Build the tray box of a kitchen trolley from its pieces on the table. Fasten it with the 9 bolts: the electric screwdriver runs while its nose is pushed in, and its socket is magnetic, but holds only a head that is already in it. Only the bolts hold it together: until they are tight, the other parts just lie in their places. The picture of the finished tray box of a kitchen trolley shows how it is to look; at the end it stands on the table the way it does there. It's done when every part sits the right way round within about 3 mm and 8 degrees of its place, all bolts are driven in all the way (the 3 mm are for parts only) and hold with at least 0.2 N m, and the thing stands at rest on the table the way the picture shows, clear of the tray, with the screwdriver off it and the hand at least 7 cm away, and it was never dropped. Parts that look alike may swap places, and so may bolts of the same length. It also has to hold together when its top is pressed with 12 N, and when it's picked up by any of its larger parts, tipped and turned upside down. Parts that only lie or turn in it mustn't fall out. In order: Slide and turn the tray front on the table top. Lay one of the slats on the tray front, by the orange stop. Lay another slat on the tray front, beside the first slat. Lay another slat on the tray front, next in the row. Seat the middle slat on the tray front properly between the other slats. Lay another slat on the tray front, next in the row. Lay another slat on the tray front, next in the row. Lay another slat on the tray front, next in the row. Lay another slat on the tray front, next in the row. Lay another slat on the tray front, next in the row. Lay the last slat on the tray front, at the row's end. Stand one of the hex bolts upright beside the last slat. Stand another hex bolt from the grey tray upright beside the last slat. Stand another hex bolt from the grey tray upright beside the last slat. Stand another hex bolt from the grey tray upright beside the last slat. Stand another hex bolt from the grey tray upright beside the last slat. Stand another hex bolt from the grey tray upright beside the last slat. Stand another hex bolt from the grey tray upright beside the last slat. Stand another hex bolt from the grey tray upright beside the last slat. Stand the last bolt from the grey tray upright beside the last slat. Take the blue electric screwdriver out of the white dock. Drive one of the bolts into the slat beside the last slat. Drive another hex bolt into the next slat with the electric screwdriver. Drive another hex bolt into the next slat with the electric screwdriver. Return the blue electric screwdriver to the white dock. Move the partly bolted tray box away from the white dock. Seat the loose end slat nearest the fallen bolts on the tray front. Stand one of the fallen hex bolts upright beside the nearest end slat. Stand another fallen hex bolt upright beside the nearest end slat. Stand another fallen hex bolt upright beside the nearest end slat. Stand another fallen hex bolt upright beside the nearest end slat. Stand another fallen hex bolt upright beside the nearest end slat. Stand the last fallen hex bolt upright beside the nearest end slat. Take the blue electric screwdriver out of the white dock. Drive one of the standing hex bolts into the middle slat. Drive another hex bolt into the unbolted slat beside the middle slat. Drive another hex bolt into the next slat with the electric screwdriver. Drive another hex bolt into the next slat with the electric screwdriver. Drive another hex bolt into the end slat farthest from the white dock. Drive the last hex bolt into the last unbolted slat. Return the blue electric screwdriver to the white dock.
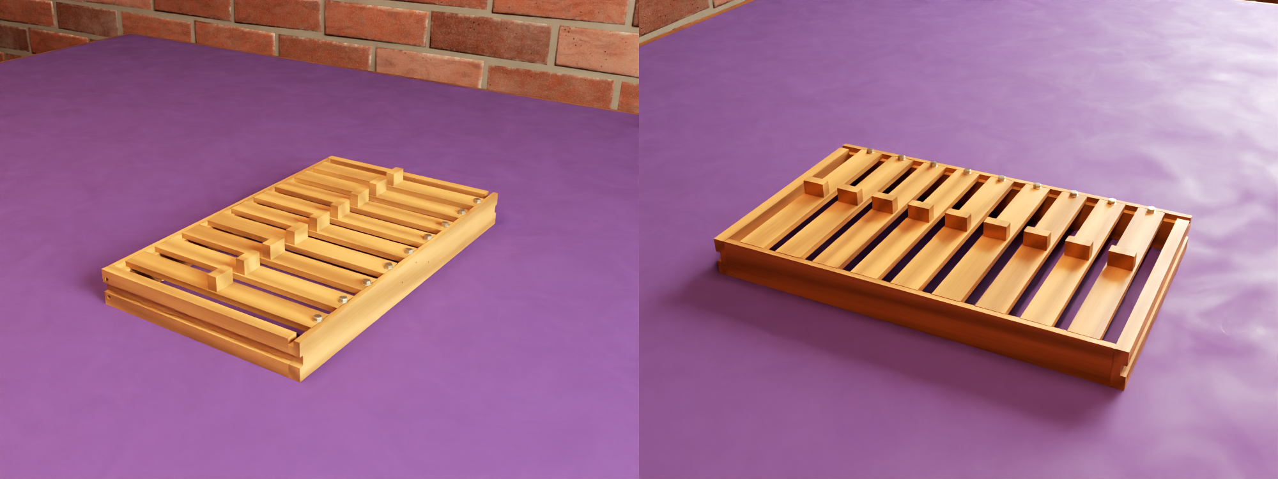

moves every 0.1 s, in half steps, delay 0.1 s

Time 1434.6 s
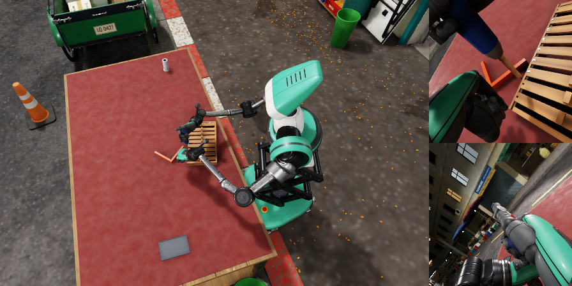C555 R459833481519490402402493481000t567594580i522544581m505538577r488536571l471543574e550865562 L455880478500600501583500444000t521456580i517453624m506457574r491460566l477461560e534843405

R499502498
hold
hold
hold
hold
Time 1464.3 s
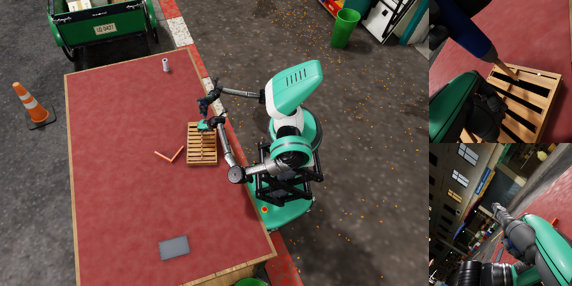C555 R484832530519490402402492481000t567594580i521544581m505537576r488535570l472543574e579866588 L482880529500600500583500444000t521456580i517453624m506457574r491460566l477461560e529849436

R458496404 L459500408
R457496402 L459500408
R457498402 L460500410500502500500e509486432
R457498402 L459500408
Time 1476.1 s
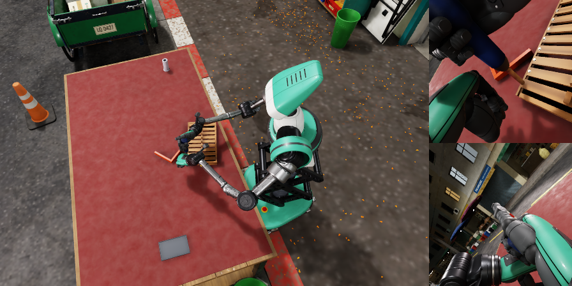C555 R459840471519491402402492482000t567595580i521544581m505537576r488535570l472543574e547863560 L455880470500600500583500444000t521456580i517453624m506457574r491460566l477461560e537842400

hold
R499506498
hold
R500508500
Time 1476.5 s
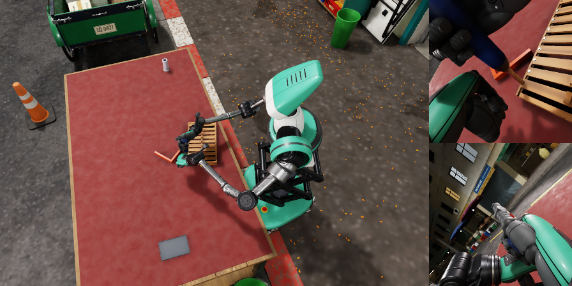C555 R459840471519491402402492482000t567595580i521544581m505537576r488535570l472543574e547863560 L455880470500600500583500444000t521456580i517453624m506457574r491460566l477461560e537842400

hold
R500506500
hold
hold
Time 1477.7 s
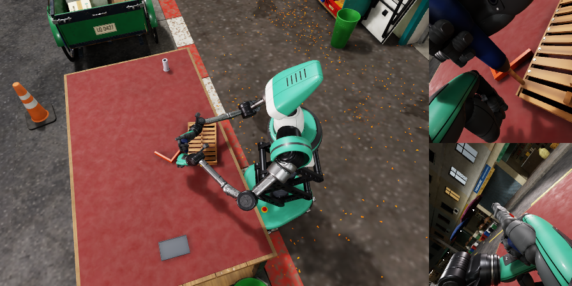C555 R459840471519492402402492482000t567595580i521544581m505537576r488535570l472543574e547863560 L455880470500600500583500444000t521456580i517453624m506457574r491460566l477461560e537842399

hold
hold
R500506500
R500508500
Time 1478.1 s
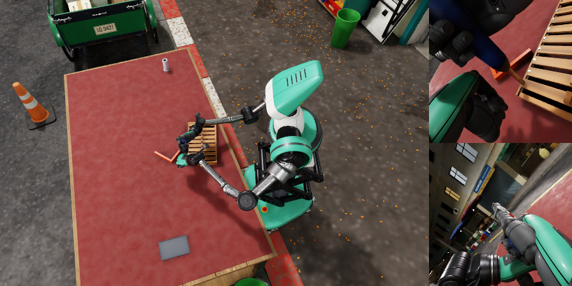C555 R459840471519492402402492482000t567594580i521544581m505537576r488535570l472543574e551866552 L455880470500600501583500444000t521456580i517453624m506457574r491460566l477461560e537842400

hold
R499510498
hold
hold
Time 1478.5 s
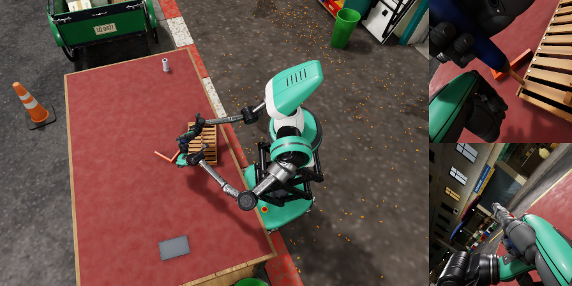C555 R459841471519492402402492482000t567594580i521544581m505537576r488535570l472543574e551867552 L455880470500600500583500444000t521456580i517453624m506457574r491460566l477461560e537842400

hold
R500508500
hold
R500508500
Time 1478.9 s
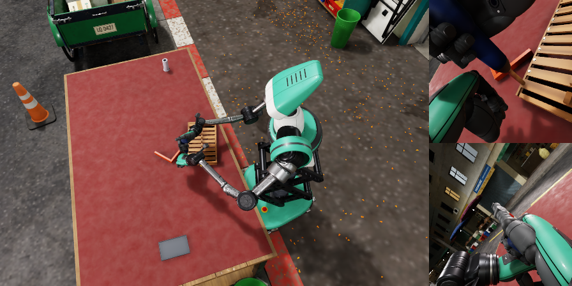C555 R459841471519492402402492482000t567594580i521544581m505537576r488535570l472543574e551867552 L455880470500600500583500444000t521456580i517453624m506457574r491460566l477461560e537842400

R500510500
hold
hold
hold
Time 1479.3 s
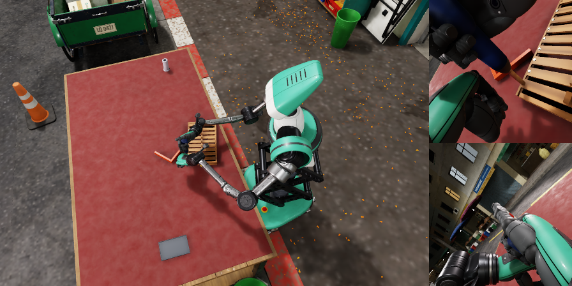C555 R459841471519492402402492482000t567594580i521544581m505537576r488535570l472543574e551867552 L455880470500600500583500444000t521456580i517453624m506457574r491460566l477461560e537842399

hold
hold
R500510500
hold
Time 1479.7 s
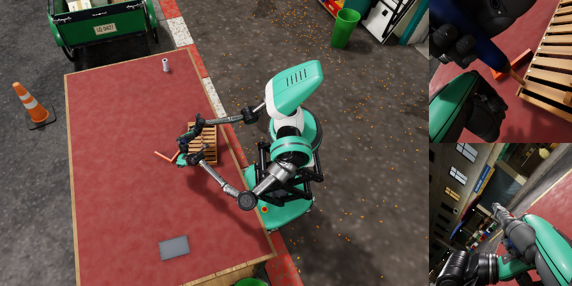C555 R459841471519492402402492482000t567594580i521544581m505537576r488534569l472543574e551867552 L455880470500600500583500444000t521456580i517453624m506457574r491460566l477461560e537842400

Rm500502493r500502495l500500499
Ri500499495
hold
hold
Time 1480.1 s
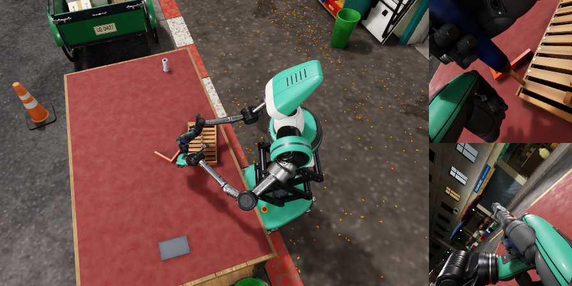C555 R459841471519492402402492482000t567594580i521544580m505537576r488534569l472543573e551867552 L455880470500600500583500444000t521456580i517453624m506457574r491460566l477461560e537842399

hold
hold
hold
R500510500
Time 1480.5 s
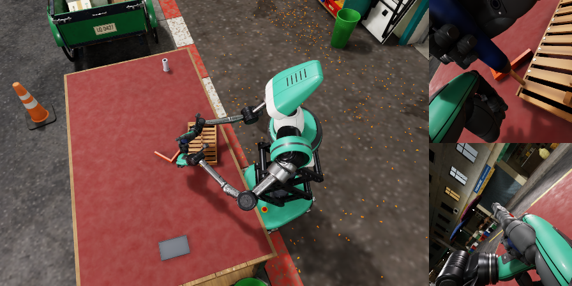C555 R459841471519492402402492482000t567594580i521543580m505537575r488534569l472543573e551867552 L455880470500600500583500444000t521456580i517453624m506457574r491460566l477461560e537842400

hold
hold
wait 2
Re518512448
hold
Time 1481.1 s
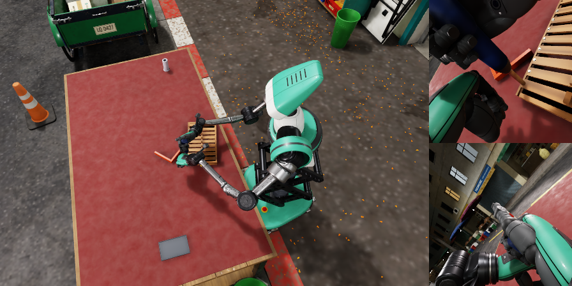C555 R459841471519492402402492482000t567594580i521543580m505537575r488534569l472543573e551867552 L455880470500600500583500444000t521456580i517453624m506457574r491460566l477461560e537842400

hold
hold
R498508501e501500506
R498506501 L500500500
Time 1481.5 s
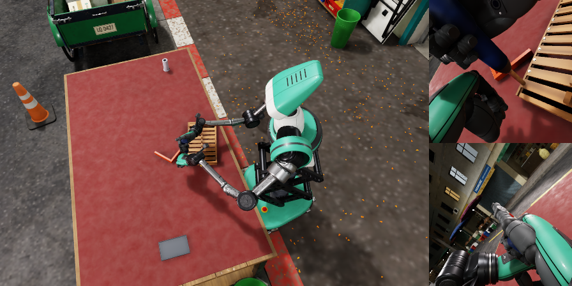C555 R459841471519492402402492482000t567594580i521543580m505537575r488534569l472543573e553868546 L455880470500600500583500444000t521456580i517453624m506457574r491460566l477461560e537842399

R498504501e498498513
R495500503
R492496509e490494515
R484496516492500493500e489492518
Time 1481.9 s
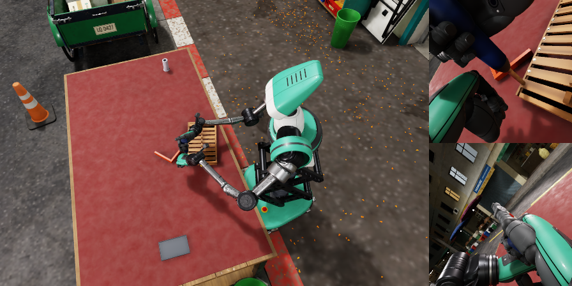C555 R458841471519491402402492482000t567594580i521543580m505537575r488534569l472543573e551867549 L456880470500600500583500444000t521456580i517453624m506457574r491460566l477461560e537842399

R475496524485500486500e487490517
R466498533479500480500e482488517
R462498538475500477500e481484520
R461500541474500476500
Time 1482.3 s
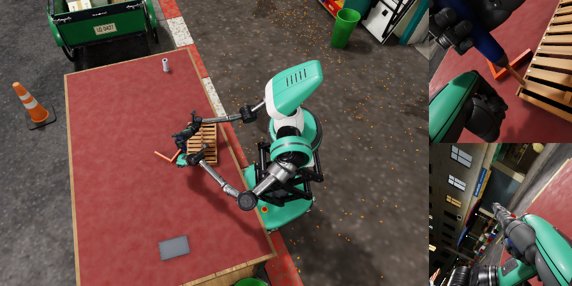C555 R453839477517477404402502482000t567594580i521543580m505537575r488534569l472543573e548865553 L456880470500600500583500444000t521456580i517453624m506457574r491460566l477461560e537842399

R462504538476500475500
R469500530479500480500
R478496522486500487500
R487486514493500492500
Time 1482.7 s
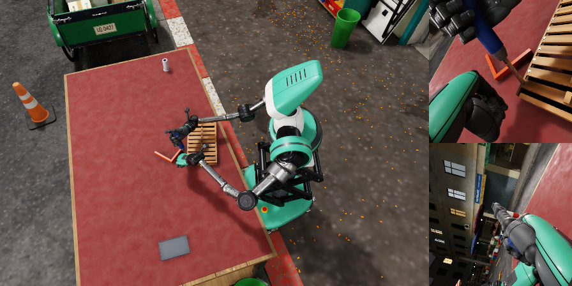C555 R445838484512460409403515481000t567594580i521543580m505537575r488534569l472543573e545862553 L455880470500600500583500444000t521456580i517453624m506457574r491460566l477461560e537842399

R495476507e494494513
R506474510
R519478521501502502500
R533484537506500506500 L503500505
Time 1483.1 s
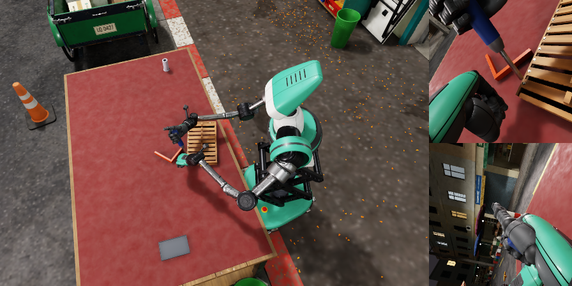C555 R445834487511458410403517481000t567594580i521543580m505537575r488534569l472543573e544862555 L455880470500600501583500444000t521456580i517453624m506457574r491460566l477461560e537842399

R546488552509500511500 L506500510
R559492565510500513500 L515498526
R566492570511500512500 L522498543
R568492574512498514500 L532500563
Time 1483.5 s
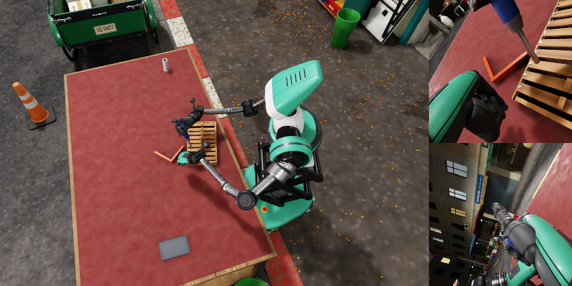C555 R455833499513465407402511482000t567595580i521543580m505537575r488534569l472543573e552865565 L457880474500600501583500444000t521456580i517453624m506457574r491460566l477461560e537843400

R569494576512498514500 L540500581
R567494577511498515500 L545500590e483510542
R567494577511498515500 L549498592
R567494577512498514500 L549498592
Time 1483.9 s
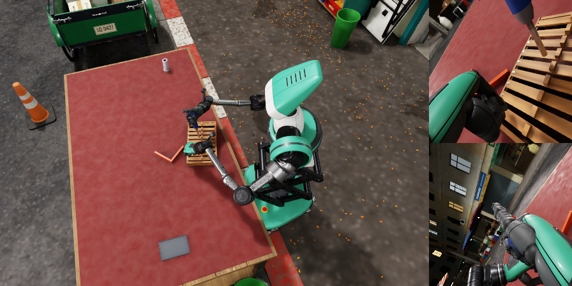C555 R470832515516474405402503483000t567595580i521543580m505537575r488534569l472543573e565867578 L466880492500600500583500444000t521456580i517453624m506457574r491460566l477461560e534845407

R569494576512498514500 L549502592
R566494575511498515500 L546500591
R563498572510498513500 L544500592
R554502561509498511500 L546500591499500498500
